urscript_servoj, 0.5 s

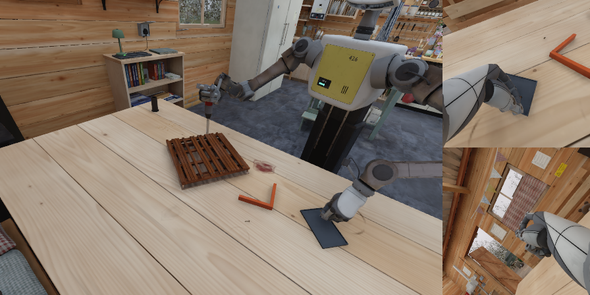R joints 28 35 -16 103 118 -20 23, 693 -103 350, 0 97 23, 97 -5 22, 0, tips 25 84 119, 26 83 97, 6 36 63, -12 33 60. L joints 22 77 -64 125 24 -47 103, 489 325 25, -9 -37 -93, -92 -32 22, 0, tips 19 -44 122, 20 -56 123, 7 -48 69, -11 -46 61. Torso joints 728. Base. Camera 1104 475 605, -50 -65 -57, -83 55 9
servoj([0.4962, 0.6022, -0.2733, 1.7898, 2.0589, -0.3560, 0.3972]) # right
rq_move(255) # right
set_thumb([0.025, 0.084, 0.119]) # right
set_index([0.026, 0.083, 0.097]) # right
set_middle([0.006, 0.036, 0.063]) # right
set_ring([-0.012, 0.033, 0.060]) # right
servoj([0.3864, 1.3434, -1.1139, 2.1888, 0.4154, -0.8283, 1.7993]) # left
rq_move(255) # left
set_thumb([0.019, -0.044, 0.122]) # left
set_index([0.020, -0.056, 0.123]) # left
set_middle([0.007, -0.048, 0.069]) # left
set_ring([-0.011, -0.046, 0.061]) # left
set_torso([0.728])
set_base([0.000, 0.000, 0.0000])

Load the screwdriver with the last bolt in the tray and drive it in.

servoj([0.4984, 0.6075, -0.2778, 1.7916, 2.0561, -0.3532, 0.4006]) # right
rq_move(254) # right
set_thumb([0.028, 0.096, 0.109]) # right
set_index([0.025, 0.077, 0.096]) # right
set_middle([0.006, 0.039, 0.060]) # right
set_ring([-0.013, 0.035, 0.057]) # right
rq_move(254) # left
set_thumb([0.019, -0.049, 0.121]) # left
set_index([0.021, -0.052, 0.121]) # left
set_ring([-0.011, -0.045, 0.061]) # left
set_base([0.000, 0.000, -0.0001])
